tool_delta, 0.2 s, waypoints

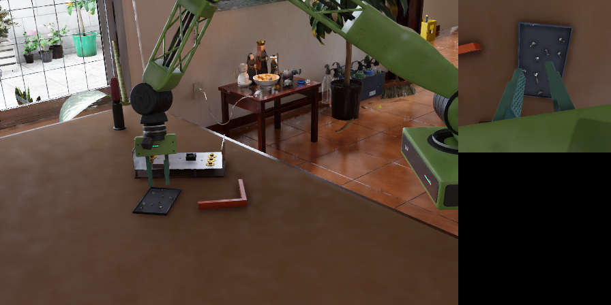R -221 673 1368, 3 96 -27, -99 0 -13, 34. Base. Camera 725, -2 39 92, 100 4 0

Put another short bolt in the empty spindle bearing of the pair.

R500498502505512487500
